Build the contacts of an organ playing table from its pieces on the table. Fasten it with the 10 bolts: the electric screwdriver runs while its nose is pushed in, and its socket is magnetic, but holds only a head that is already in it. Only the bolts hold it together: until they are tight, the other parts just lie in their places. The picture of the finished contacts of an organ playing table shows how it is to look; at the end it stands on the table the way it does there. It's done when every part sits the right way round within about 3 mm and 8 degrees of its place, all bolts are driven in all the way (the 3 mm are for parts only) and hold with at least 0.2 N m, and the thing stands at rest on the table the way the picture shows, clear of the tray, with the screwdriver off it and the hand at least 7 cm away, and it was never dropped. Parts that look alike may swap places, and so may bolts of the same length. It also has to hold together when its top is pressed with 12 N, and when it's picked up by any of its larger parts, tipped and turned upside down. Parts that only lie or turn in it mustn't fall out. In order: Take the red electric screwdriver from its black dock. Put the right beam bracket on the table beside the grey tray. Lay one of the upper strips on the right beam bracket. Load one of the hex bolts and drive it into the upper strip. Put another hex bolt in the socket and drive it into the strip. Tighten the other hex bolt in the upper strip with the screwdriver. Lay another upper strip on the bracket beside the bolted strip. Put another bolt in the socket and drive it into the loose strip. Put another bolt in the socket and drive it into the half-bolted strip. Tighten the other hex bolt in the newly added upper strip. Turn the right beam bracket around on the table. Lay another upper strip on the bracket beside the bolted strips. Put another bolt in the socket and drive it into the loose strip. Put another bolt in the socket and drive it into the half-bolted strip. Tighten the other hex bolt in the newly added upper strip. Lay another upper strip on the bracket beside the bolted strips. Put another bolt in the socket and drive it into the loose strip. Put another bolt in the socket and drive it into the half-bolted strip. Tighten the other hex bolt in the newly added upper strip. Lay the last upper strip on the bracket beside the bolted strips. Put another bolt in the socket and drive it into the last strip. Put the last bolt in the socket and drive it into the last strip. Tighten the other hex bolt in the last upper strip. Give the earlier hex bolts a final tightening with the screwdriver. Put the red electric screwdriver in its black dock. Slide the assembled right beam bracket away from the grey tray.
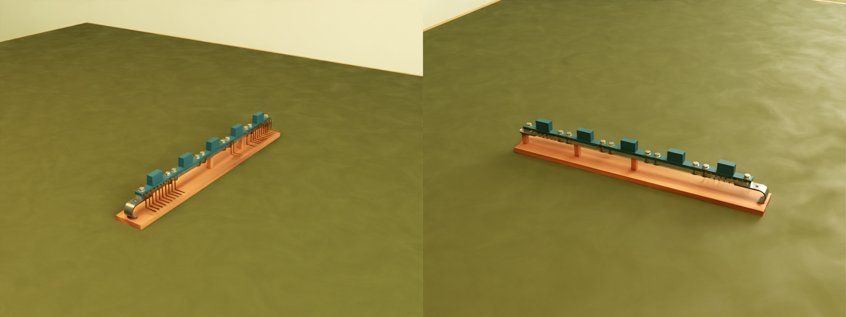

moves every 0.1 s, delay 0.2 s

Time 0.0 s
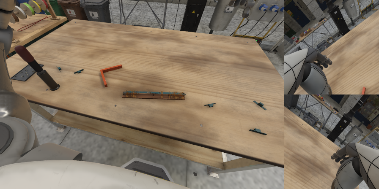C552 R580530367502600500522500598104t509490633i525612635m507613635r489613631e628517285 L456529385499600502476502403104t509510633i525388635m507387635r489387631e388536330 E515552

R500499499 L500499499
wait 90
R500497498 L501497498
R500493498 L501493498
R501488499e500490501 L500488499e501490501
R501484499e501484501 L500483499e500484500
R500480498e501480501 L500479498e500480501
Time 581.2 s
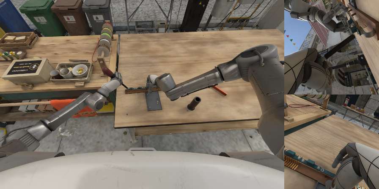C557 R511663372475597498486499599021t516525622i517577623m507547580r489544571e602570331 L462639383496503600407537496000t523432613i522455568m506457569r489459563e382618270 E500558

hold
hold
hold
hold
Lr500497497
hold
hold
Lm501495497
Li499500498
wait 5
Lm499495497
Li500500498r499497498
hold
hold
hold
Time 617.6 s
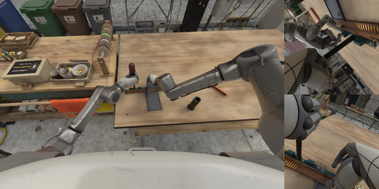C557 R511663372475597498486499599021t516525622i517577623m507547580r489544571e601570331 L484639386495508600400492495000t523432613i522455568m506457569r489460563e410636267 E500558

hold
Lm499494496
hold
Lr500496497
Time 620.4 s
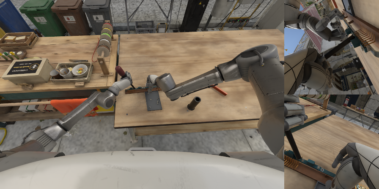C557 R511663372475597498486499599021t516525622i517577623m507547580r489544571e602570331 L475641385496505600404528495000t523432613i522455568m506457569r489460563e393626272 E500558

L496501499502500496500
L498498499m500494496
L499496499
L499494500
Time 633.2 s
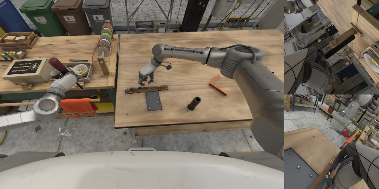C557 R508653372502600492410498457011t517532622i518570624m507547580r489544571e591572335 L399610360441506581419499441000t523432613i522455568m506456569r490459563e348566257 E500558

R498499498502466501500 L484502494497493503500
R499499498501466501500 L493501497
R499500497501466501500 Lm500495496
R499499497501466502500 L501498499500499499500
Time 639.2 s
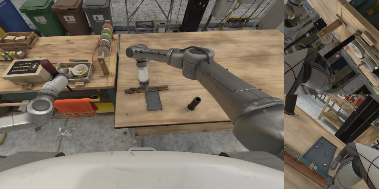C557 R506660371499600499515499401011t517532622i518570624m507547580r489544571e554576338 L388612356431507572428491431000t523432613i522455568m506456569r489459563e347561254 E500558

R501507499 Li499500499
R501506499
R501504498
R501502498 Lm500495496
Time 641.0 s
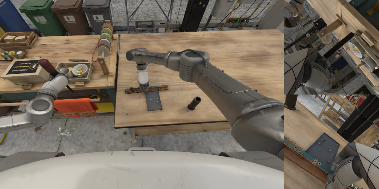C557 R506665371498600499515499401000t518539622i519562624m507547580r489544571e551579337 L388612356431507572428491431000t524431612i522454568m505457567r490459562e347561254 E500558

Rt500507498i501492497m500500497r500501497 Lm500496500
Rt501512495i502488493m500500497r500500497 Lr500499499
Rt501514495i502487493m500500497r500500497
Rt501514494i503487493m500500497r500501497 Li500501500
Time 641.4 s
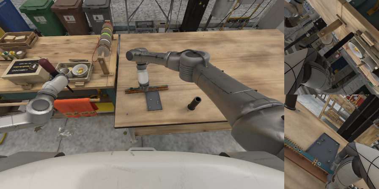C557 R506665371498600499515499401000t518540622i519561624m507547576r489544567e551579337 L388612356431507572428491431000t524431612i522454568m506457568r489459563e347561254 E500558

Rt501513495m500500497r500501497 Lm500496500
R501498499t501513495m500500497r500501497
R501497499t501512495m500500497
R501494498t501512495m500501498r500501498
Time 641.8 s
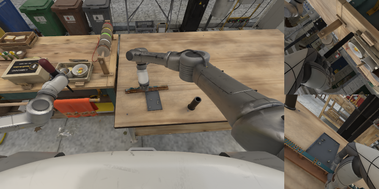C557 R506665371498600499515499401000t518541621i521560623m507547572r489545563e551579337 L388612356431507572428491431000t524431612i522454569m506456568r489459563e347561254 E500558

R501490498t501512495m500501498
R501486499t501512495m500501499r500501499 Li500502499
R501483499t501512496m500501499
R502481499500501500500t501512496 Lr500499498
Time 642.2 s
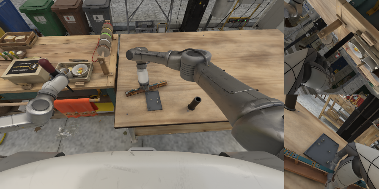C557 R506663371498600499515500401000t518542621i522560623m507548569r489546561e553578338 L388612356431507572428491431000t524431612i522454569m506456569r489459563e347561254 E500558

R502483499500505500500t501512496
R502486499500510500500t502512495
R501490500500516501500t502512495 Li500501499
R502494500500521501500e513498501
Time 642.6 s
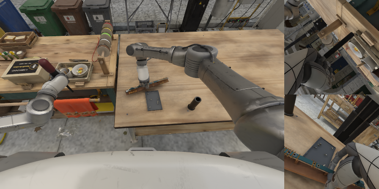C557 R506656371498600500512500401000t518542621i522560624m507549568r489546560e557574339 L388612356431507572428491431000t524431612i522455569m506457569r489459563e347561254 E500558

R502497500499523500500
R503497501499524500500
R502498501500525501500 Lm500497500
R503497501501525501500
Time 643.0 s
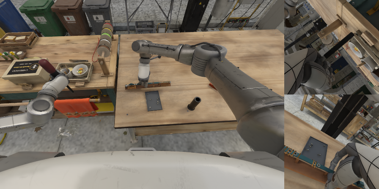C557 R507654372499600500483500401000t518542621i522560623m507549568r489546560e564573339 L388612356431506572428491431000t524431612i522455569m506457569r489459563e347561254 E500558

R503498501500524501500e524500498
R503498502500524501500
R503498503500525501500
R503497503500525501500
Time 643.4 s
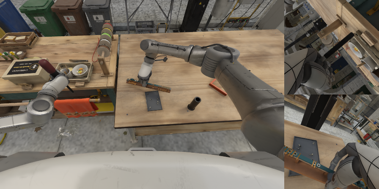C557 R507654373499600500449500414000t518542621i522560623m507549568r489546560e575574338 L388612356431507572428491431000t524431612i522455569m506457569r489459563e347561254 E500558

R503498502500525500500 Lr499499499
R503498502501525500500e522498494
R503499502501524501500t503511496
R503499502501524501500t503511496
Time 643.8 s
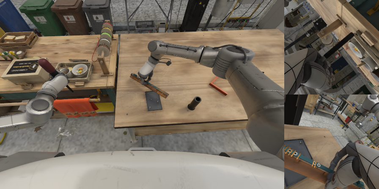C557 R508652375499600500421500439000t518542621i522559623m507549568r489546560e586573336 L388611356431507572428491431000t524431612i522455569m506457569r489459563e347560254 E500558

R503499502501525501500t503511496e519496494 Lm499496499
R503499503501525501500t503512495 Li499501499r500499499
R503499503501525500500t504512495
R502499502501524500500t504512495
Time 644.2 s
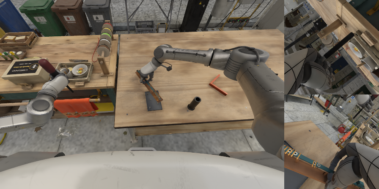C557 R508653376500600501404500472000t518542621i522559623m507549568r489546560e595572333 L388612356431507572428491431000t524431612i522455569m506457569r489459563e347561254 E500558

R502498502501524501500t504511496
R503499501501525501500t504511496
R503500501501525501500t504511496 Lm501496499r501499498
R502500501501524501500t504511496
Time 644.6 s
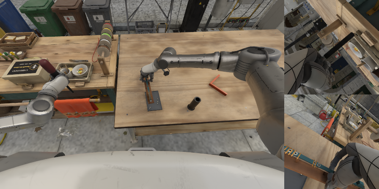C557 R509653378501600501400500509000t518543621i522559623m507549568r489546560e601571331 L388612356431507572428491431000t524431612i522455569m505457569r489459564e347561254 E500558

R502500502501524500500t504511496
R502500502501525500500t504511496 Li500500499
R502500503501525500500t505511496e500528488
R502500503501525500500t505511496 Li501501499
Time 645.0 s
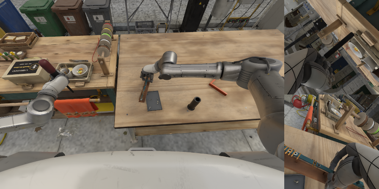C557 R510653379501600501410500544000t518543621i522559623m507549568r489546560e606579325 L388612356431507572428491431000t524431612i522455569m506457569r490459563e347561254 E500558

R502500502501525500500t505511496 Lr499499498
R503500501501524500500t505511495
R502500501501524499500t505511495
R502501501501525499500t505511496
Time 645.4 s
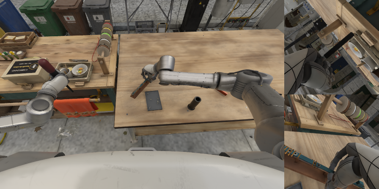C557 R510653381501600500433500574000t518543621i522559623m507549568r489546560e605590320 L388612356431507572428491431000t524431612i523455568m506457569r490459563e347560254 E500558

R501501501501524499500t505511496
R501503501501522499500t505511496i500487493e483515498 Li499501499
R502507501501518499500t505511496
R502510500500512499500t505511496
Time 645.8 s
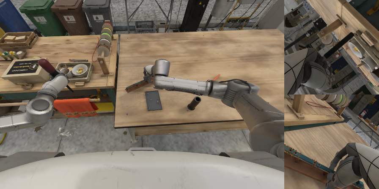C557 R511654382501600500464500593000t519543621i522559623m507549568r489546560e599599317 L388612356431507572428491431000t524431612i523455568m506457569r489460563e347561254 E500558

R501513499500506500500t506511496
R501514498t506511496 Lr500499499
R501513498501501499500t506511496
R501509499t506511496 Lm499496499
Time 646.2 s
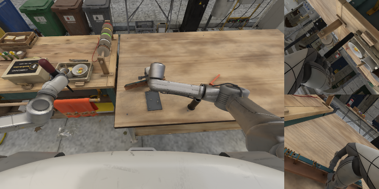C557 R512658383501600500483500598000t519543621i523559624m507549568r489546560e595604315 L388612356431507572428491431000t524431612i522455568m506457569r489460563e347561254 E500558

R500507499t506511495 L501498499
R501505499t507511495
R501503499t507511495
R501502499t507511496
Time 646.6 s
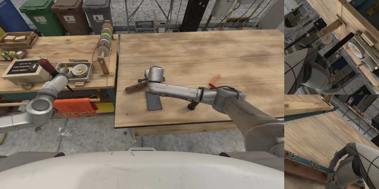C557 R511663382502600500484500599000t519543621i523559624m507549568r489546560e593607314 L388612356431507572428491431000t524431612i522455568m505457569r489459563e347561254 E500558

Rt507511496
R501500499t507511496i499487492
Rt507511496 Lm501496499
Rt504507498i498490495
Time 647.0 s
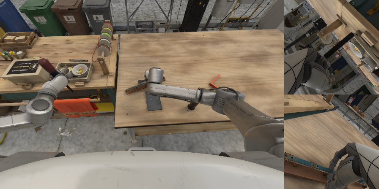C557 R512665382502600500484500599000t519543621i523559624m507549568r489546560e593607314 L388612356431507572428491431000t524431612i522455568m505457569r489459563e347561254 E500558

Rt501501500i497498499
Rt500499500i497501500 Li500502499
Ri499501500
Rt500500499i499501499
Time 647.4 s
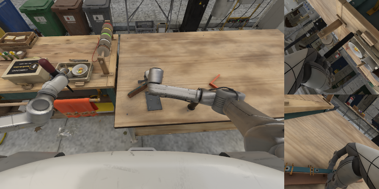C557 R512665382502600501484500599000t518542621i524559624m507549568r489546560e593608314 L388612356431507572428491431000t524431612i522455568m506457569r489459563e347561254 E500558

Rt500500499i500501499
Rt499496499i500504499m500500501r500500501 Lr499499498
Rt499491500i498509500m500499505r500498505
Rt498489501i496510500m500499506r500497507 Li500501499
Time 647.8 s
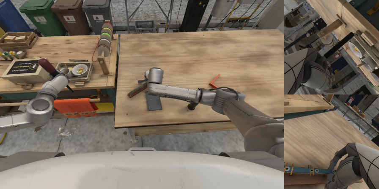C557 R512665383502600501484500599000t518540621i523562624m507549568r489546560e593608314 L388612356431507572428491431000t524431612i522455569m506457569r489459563e347561254 E500558

Rt498490501i497505500m500500506r500497507
Rt500498501i497501500m499500506r500499506 Lm499496499
Ri498499500m499500506 Lr500498498
Rm500499505
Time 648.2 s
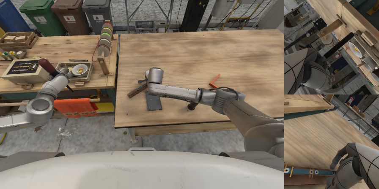C557 R512665383502600501484500599013t516530622i520571623m507548574r489543567e593607314 L388612356431507572428491431000t524431612i522455568m506457569r489460563e347561254 E500558

Rt500502500r500500501
hold
Rr500500501 Li500500499r501499498
hold
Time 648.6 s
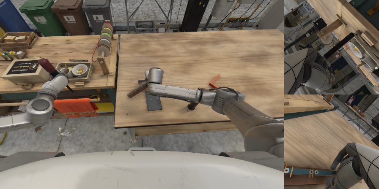C557 R512665383502600501484500599011t516531622i518570624m507547580r489543571e593607314 L388612356431507572428491431000t524431612i522455568m505457569r489459563e347561254 E500558

Lm501496499
hold
R501498499
R501496499
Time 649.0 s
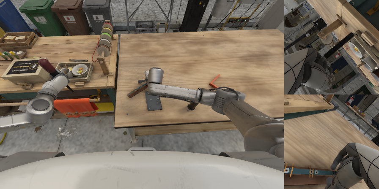C557 R512665383502600501484500599011t517532622i518570623m507547580r489543571e593607314 L388612356431507572428491431000t524431612i522454568m506457569r490459563e347561254 E500558

R501492499 Lr499499499
R501490499
R501488500 Li500501499
R501485500e502492506
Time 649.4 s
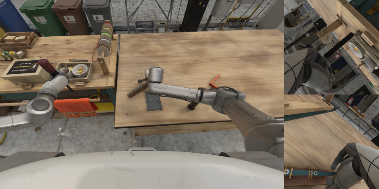C557 R512663382502600501484500599011t517532622i518570623m507547580r489543571e593607314 L388612356431507572428491431000t524431612i522454568m506457569r490459563e347561254 E500558

R501483499
R501482499 Lm499496499
R500485499
R501490499 Li500502500
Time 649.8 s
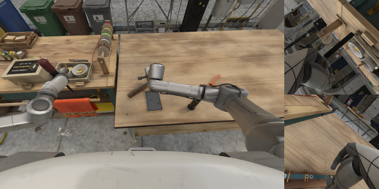C557 R512657383502600501484500599011t517532622i518570623m507547580r489543571e595604316 L388612356431507572428491431000t524431612i522454568m506457569r489459563e347561254 E500558

R501494499
hold
hold
Li499501499
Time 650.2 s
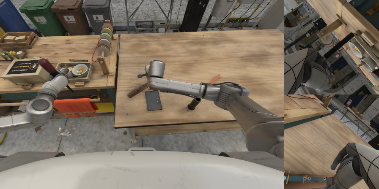C557 R512653383502600501484500599011t517532622i518570623m507547580r489543571e595603317 L388612356431507572428491431000t524431612i523455569m505457569r489459563e347561254 E500558

hold
hold
hold
Lm501496499
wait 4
Li500500499
hold
hold
hold
Li501501499m499496499
Lr500498498
hold
Li500501499
hold
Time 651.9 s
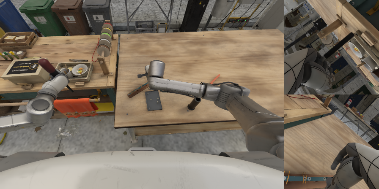C557 R512653383502600501484500599011t517532622i518570623m507547580r489543571e595603317 L388612356431507572428491431000t524431612i523455568m506457569r489459563e347561254 E500558

Lr500499498
Li499501499
hold
hold
hold
Lm501496499
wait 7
Lm499497499
hold
hold
hold
Lr499499499
hold
hold
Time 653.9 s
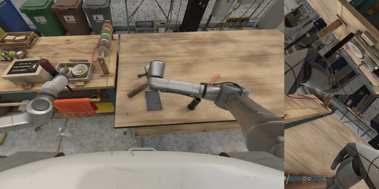C557 R512653383502600501484500599011t517532622i518570623m507547580r489543571e595603317 L388612356431507572428491431000t524431612i522455568m506457569r489459563e347561254 E500558

hold
Li500502500
Lm500496500
hold
Lr500499498
Li500501499m501496499
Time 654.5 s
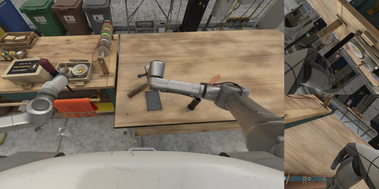C557 R512653383502600501484500599011t517532622i518570623m507547580r489543571e595603317 L388612356431507572428491431000t524431612i522455569m505457569r489459563e347561254 E500558

Lr501499498
hold
Li500500499
hold
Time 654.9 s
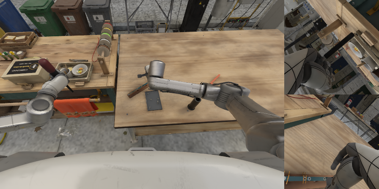C557 R512653383502600501484500599011t517532622i518570623m507547580r489543571e595603317 L388612356431507572428491431000t524431612i522455569m506457569r489459563e347561254 E500558

hold
hold
Lm499496499
Lr499499499
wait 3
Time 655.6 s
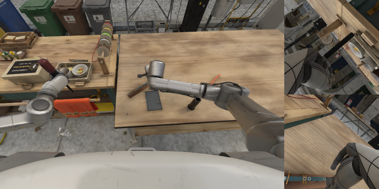C557 R512653383502600501484500599011t517532622i518570623m507547580r489543571e595603317 L388612356431507572428491431000t524431612i522455568m506457569r489459563e347561254 E500558

Lr500499498
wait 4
Li499501499
hold
hold
Lm501497498
hold
hold
Li500501500
